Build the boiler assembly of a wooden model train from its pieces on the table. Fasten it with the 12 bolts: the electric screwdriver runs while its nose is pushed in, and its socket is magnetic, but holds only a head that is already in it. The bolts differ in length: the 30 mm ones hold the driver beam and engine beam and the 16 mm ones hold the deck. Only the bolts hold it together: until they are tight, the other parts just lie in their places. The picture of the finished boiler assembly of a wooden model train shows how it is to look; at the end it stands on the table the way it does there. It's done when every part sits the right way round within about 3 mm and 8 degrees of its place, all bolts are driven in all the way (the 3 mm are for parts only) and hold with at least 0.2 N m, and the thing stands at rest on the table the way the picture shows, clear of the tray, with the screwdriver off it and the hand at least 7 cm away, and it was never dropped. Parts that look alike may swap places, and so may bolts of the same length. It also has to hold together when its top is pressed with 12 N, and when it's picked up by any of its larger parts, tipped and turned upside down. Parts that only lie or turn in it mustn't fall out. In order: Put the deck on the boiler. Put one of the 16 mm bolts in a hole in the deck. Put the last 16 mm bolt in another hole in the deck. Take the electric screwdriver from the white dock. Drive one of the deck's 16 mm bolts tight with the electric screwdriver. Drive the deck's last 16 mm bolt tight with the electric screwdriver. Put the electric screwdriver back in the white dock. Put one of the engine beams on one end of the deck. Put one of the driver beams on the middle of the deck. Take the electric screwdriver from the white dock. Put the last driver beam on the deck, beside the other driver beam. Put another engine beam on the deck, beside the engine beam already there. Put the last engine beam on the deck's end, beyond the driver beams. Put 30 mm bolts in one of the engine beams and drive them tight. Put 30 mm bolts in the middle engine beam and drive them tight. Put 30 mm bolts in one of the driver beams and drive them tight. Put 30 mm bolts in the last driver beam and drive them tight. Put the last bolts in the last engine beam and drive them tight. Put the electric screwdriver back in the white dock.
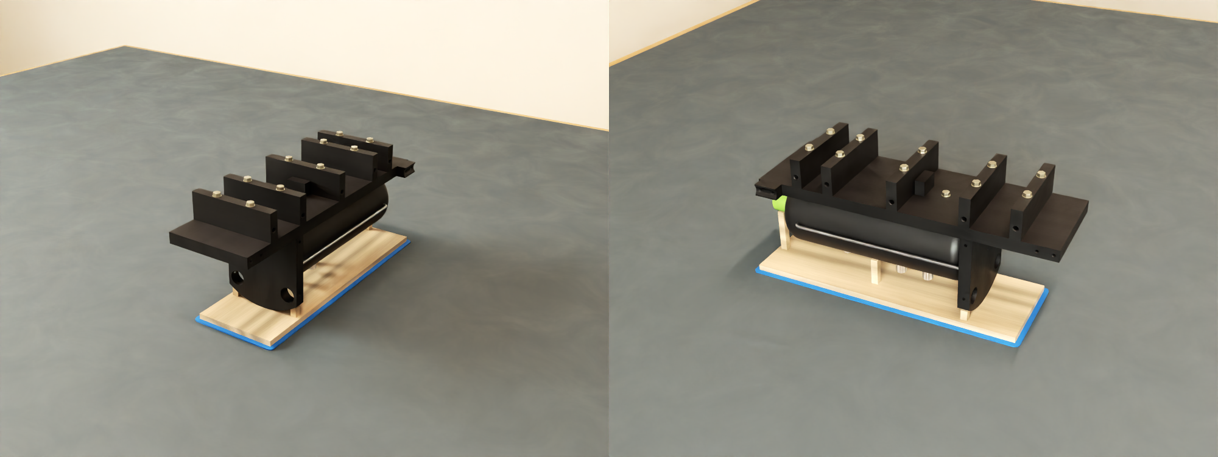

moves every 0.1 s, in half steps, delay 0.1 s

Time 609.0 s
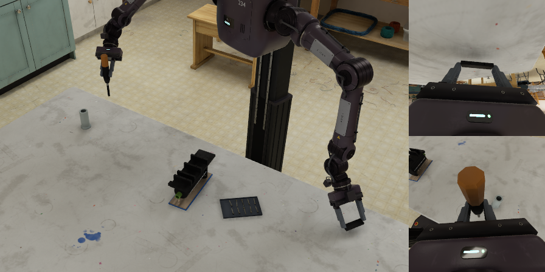C538 R389780711491564424401500511028e454684783 L630828543531578445592488537073e619695580

L412486551531506490500
L414486552531508490500
L415484550530508491500
L413484549530508491500
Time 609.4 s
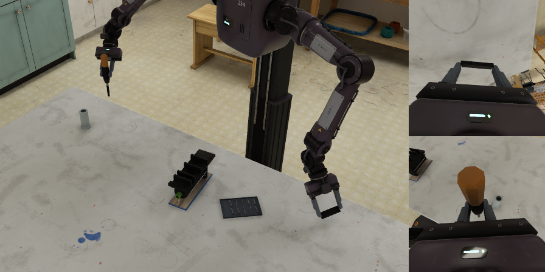C538 R389780711491564424401500511028e454684783 L610824554535586462593474527073e618693579

L412484551532508492500
L410486550532508492500
L411486548531508494500
L412486551530508496500e451536483
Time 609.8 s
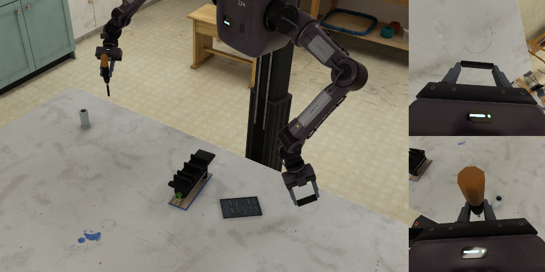C538 R389780711491564424401500511028e454684783 L590821565537591480593465513073e612698577

L414484552532508497500
L412482551532508497500
L411484553532508497500
L412484551531508498500
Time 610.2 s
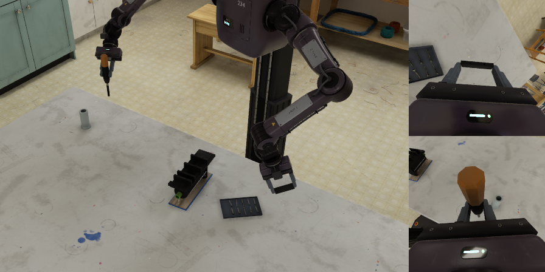C538 R389780711491564424401500511028e454684783 L570817577539592500592461497073e600706573

L412484551532510501500
L412482551531510503500e422516488
L412482551531508503500e411500485
L410480550531508505500e407492487
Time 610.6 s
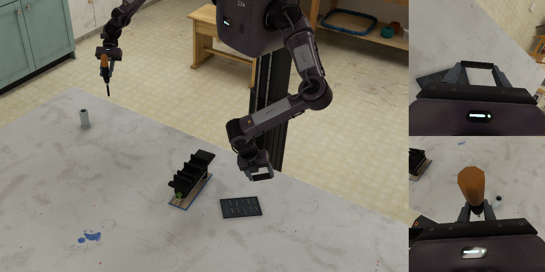C538 R389780711491564424401500511028e455684783 L550813588538590519592465482073e583710571

L410480550531508505500e405490493
L410480550530508507500e405486497
L410480550532508507500e404482504
L413480549531508509500e404480510
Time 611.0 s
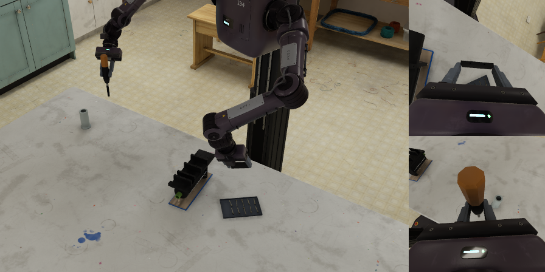C538 R389780711492564424401500511028e455684783 L529809599537585538591475468073e563707571

L413478549531508509500e405480517
L413478549531506509500e408484525
L412478546530506511500
L417484544527506512500
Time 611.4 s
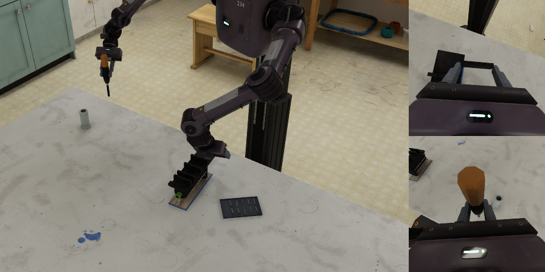C538 R389780711492564424401500511028e455684783 L509804610534577555591489459073e544704576

L437502538522504510500
L457520527515502506500
L481530513507500503500
L498528504
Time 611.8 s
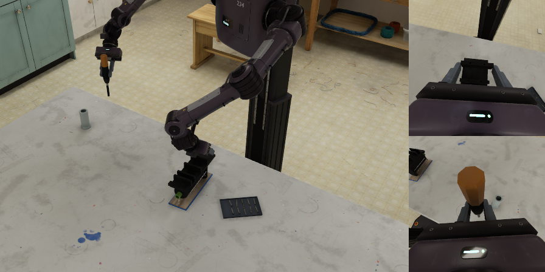C538 R389780711492564424401500511028e455684783 L498808616532571563590499456073e533709585

L504516500
hold
hold
hold
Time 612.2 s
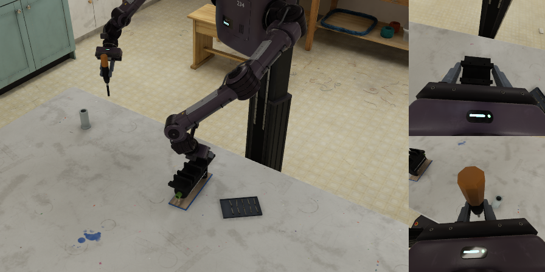C538 R389780711492564424401500511028e455684783 L498810616531571563590499456073e532710586

hold
hold
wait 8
L504506500502502501500
L504512500
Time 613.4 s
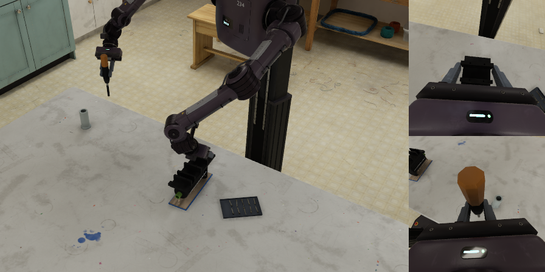C538 R389780711491564424401500511028e455684783 L498811616532571563590499456073e531711587

L504510502
L505506502
hold
hold
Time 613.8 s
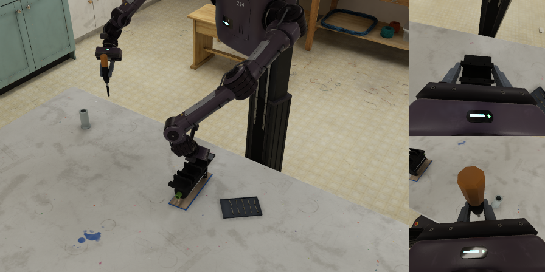C538 R389780711492564424401500511028e455684783 L498812616532571563590500456073e530712588

hold
hold
L504502500
hold
hold
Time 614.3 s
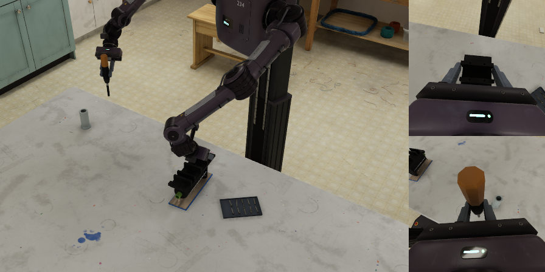C538 R389780711492564424401500511028e455684783 L498812616532570564590500456073e530712589

L507502499
hold
L509504500
L506504501
L506504501498498499500
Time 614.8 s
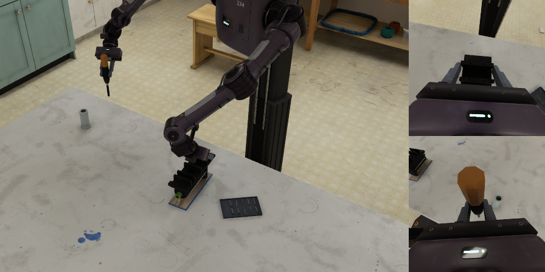C538 R389780711492564424401500511028e455684783 L498812616532570564590500456073e530712589

L506504501498500499500
L506504501498502499500
hold
hold
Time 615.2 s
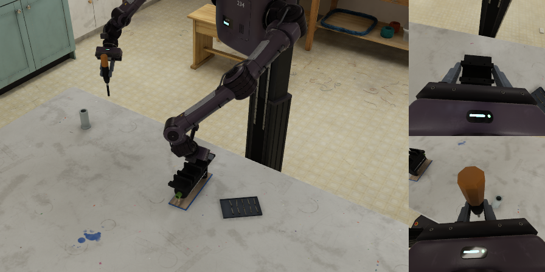C538 R389780711492564424401500511028e455684783 L498812616532570564589500455073e529712589

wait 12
L506506501
hold
L506500501
L506494501
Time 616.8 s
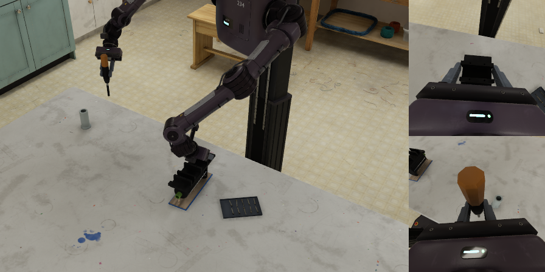C538 R389780711492564424401500511028e455684783 L498812616532570564589500455073e529712589

L506492501
hold
hold
hold
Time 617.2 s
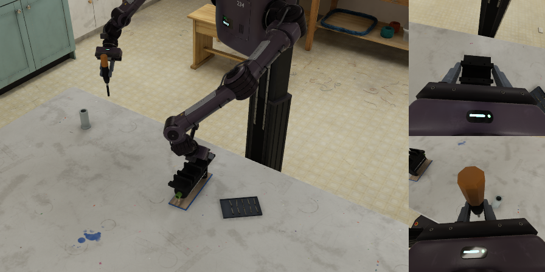C538 R389780711492564424401500511028e455684783 L498811616532571563589499455073e530711588

hold
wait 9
L504500500
L506502501
L505502502500498500500
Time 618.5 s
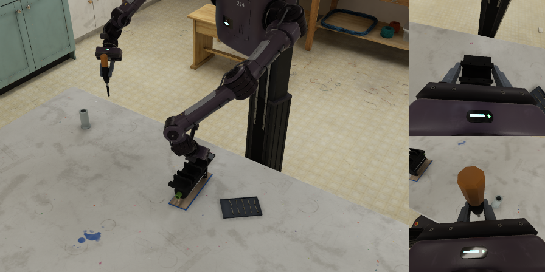C538 R389780711492564424401500511028e455684783 L498812616532570563589499455073e530712588

L504502502
L505502502
hold
hold
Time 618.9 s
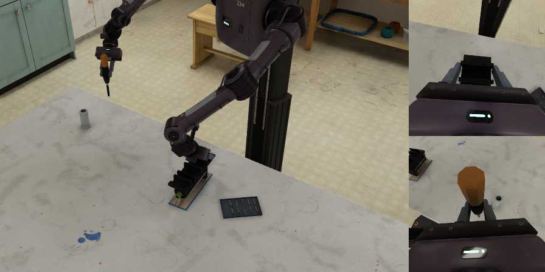C538 R389780711492564424401500511028e455684783 L499812616532570563590499456073e531712588

L504500502
L502500501
hold
L503500499
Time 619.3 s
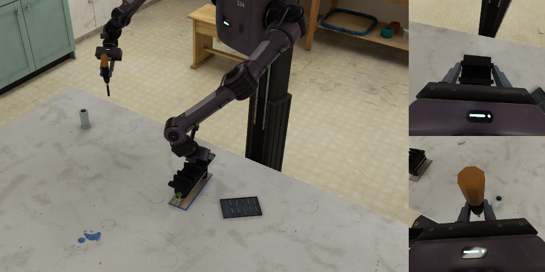C538 R389780711491564424401500511028e455684783 L499812616532570564590499456073e530712589

L505500498
hold
L506500501
hold
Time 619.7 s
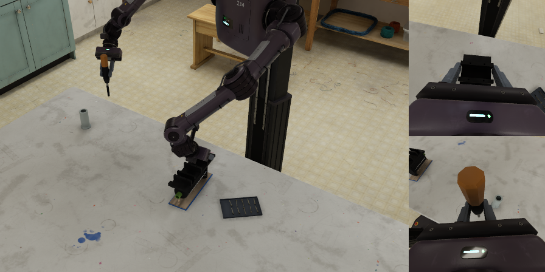C538 R389780711492564424401500511028e455684783 L499813616532570564590499456073e530712589

L504500502
hold
L504502502498502499500
hold
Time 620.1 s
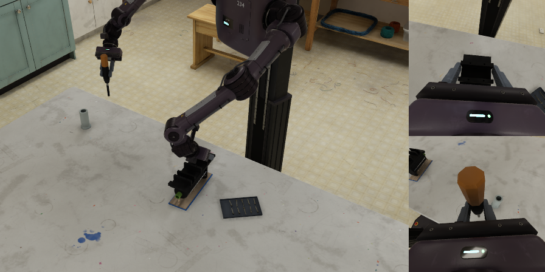C538 R389780711491564424401500511028e455684783 L499813616532570564590499456073e530712589

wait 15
L504502502498500499514
L504502502498500499511
hold
hold
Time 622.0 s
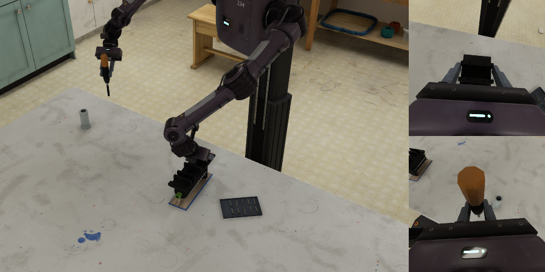C538 R389780711492564424401500511028e455684783 L499813616532570564590499456073e530712589

hold
hold
hold
hold
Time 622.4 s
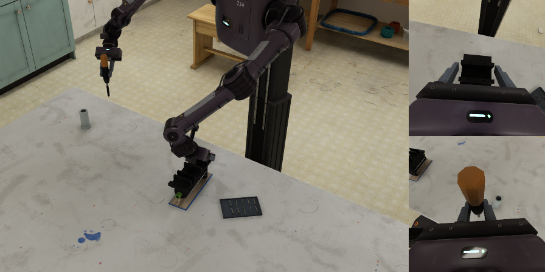C538 R389780711492564424401500511028e455684783 L498813616532571563590498456084e530712589

hold
hold
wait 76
L504490500e496488498
L502472495
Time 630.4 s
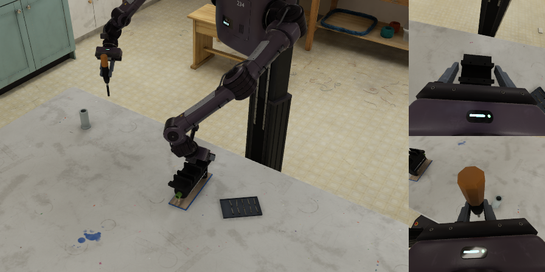C538 R389780711492564424401500511028e455684783 L498812616532571563590498456084e530711589

L509456484497498501500
L519448471490496502500
L536448453479492502490
L551456435470486504500
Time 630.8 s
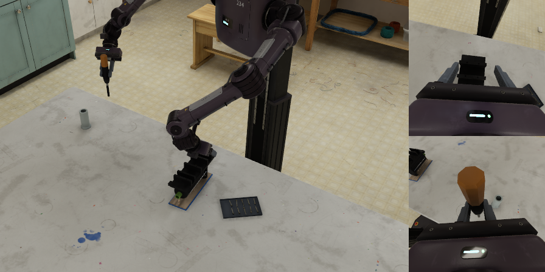C538 R389780711492564424401500511028e455684783 L502802609530576558591496459084e541703577

L560470424463482505464e606454442
L565488417457478507500
L566502415455476508460
L563512416456476511460
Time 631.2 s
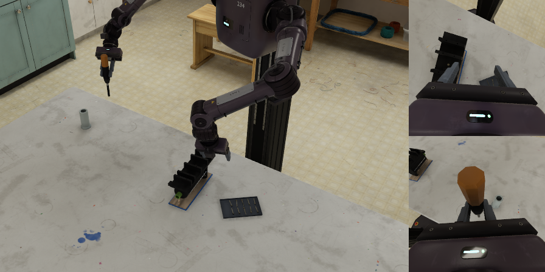C538 R389780711491564424401500511028e455684783 L515799591517592534597491477084e566695567

L560526419459476513460e598506500
L558544427465478511460
L552566436472482509460
L540582448478486510465
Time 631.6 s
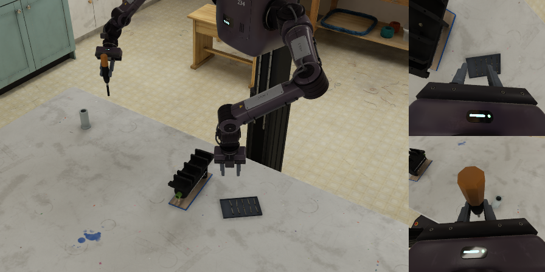C538 R389780711492564424401500511028e454684783 L527809575505599510600495495040e584697567

L530586461483490508500
L523582473487492505500
L514568482491496505500
L509550491
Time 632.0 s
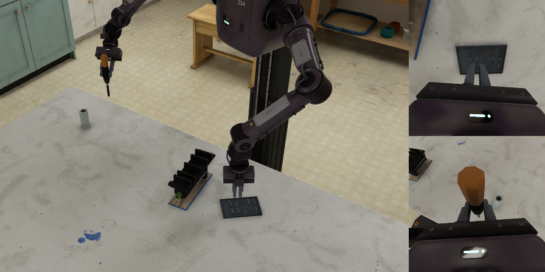C538 R389780711492564424401500511028e454684783 L532826568501600501600499502010e585704569

L505532498499500502500
L504514502
hold
hold
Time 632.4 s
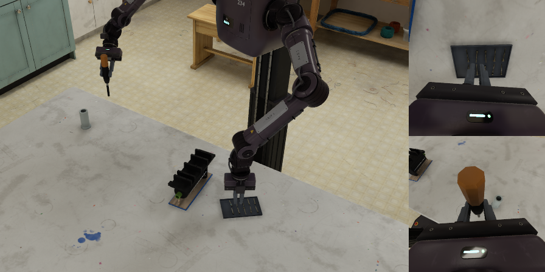C538 R389780711492564424401500511028e454684783 L532830568500600500600500502010e583706570

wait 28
L502500501500500500504
L501504513
L501510527
L501514533
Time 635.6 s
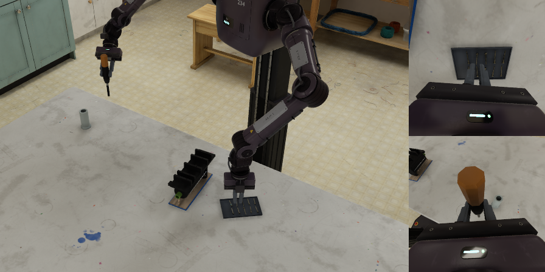C538 R389780711492564424401500511028e454684783 L532832571500600500600500502012e583707570

L500516530e503524508
L500514520
L503514508e503520508
L502512501
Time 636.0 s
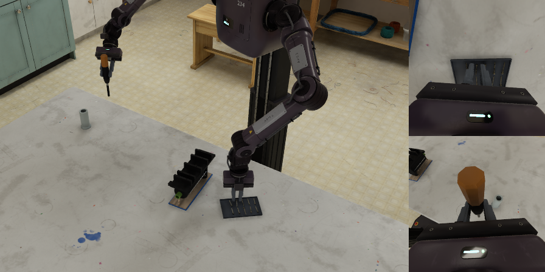C538 R389780711491564424401500511028e455684783 L531835575500600500600500502014e584711572

L504512500500498500500
L503506499499498502503
L502502501
hold
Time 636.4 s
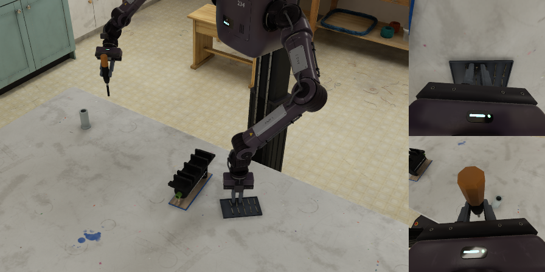C538 R389780711492564424401500511028e455684783 L531837575500600500600500503014e584712572

L502500501500500500494
hold
hold
hold
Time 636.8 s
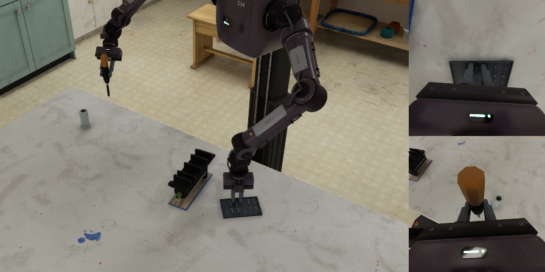C538 R389780711492564424401500511028e455684783 L531837575500600500600500503007e584712572

L503498499500500500497
hold
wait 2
L502500501500500500497
hold
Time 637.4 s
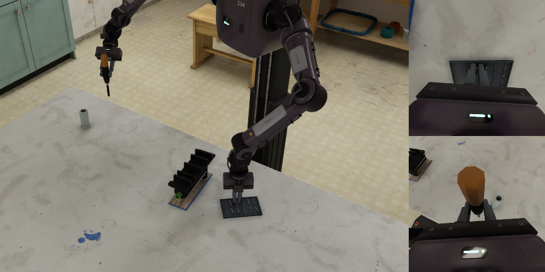C538 R389780711492564424401500511028e455684783 L531837575500600500600500503006e584712572

hold
hold
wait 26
L503488499
L503470499
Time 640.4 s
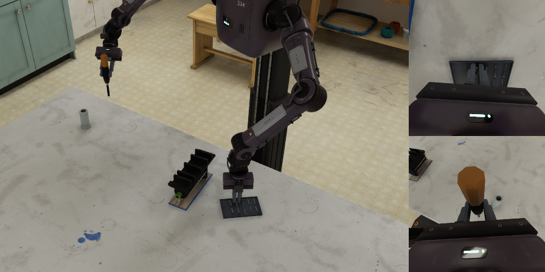C538 R389780711492564424401500511028e455684783 L531836575500600500600500503006e584712572

L488454501505494509500
L471444502511484520500
L461442505517478527500
L456444507519474530500e545486507
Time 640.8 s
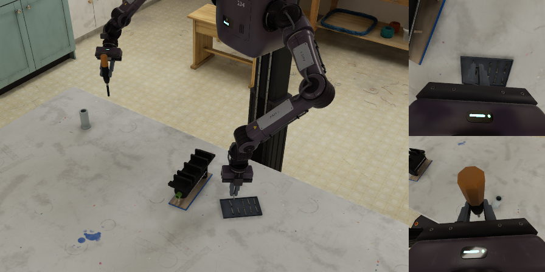C538 R389780711492564424401500511028e455684783 L525824576487599506598512514006e592706571

L451448507523474532500e551508518
L451454507526474531500e549528528
L451458507526474529500e542540534
L450458504528474530500e535548539
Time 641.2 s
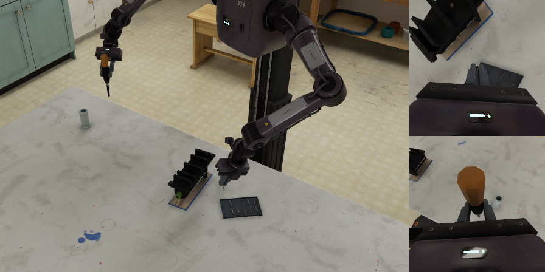C538 R389780711492564424401500511028e454684783 L514814578463591519589528537006e602711577

L444456504534472532500e526560546
L440456502539470535500e513572554
L436454502545470537500e496580559
L430450504550470540500e475584561
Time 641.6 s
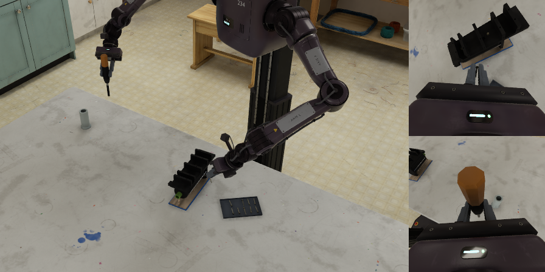C538 R389780711491564424401500511028e454684783 L501804579436570532569533564006e606725588

L428452505556474538500e452578553
L430460504556478536500e433566538
L434468501555482533500e414554527
L440480502554488531500e398538514
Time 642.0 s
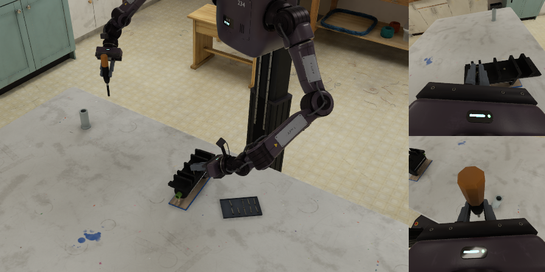C538 R389780711491564424401500511028e454684783 L485796579416534542549516586006e593740598

L450496504547492527500
L460512506537496521500
L478524501523498512500
L495528498
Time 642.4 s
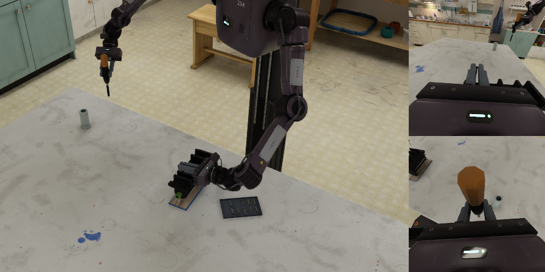C538 R389780711491564424401500511028e455684783 L475798581411507545545498590006e570740594

L506522496
L507508499500500500500
L504500500
hold
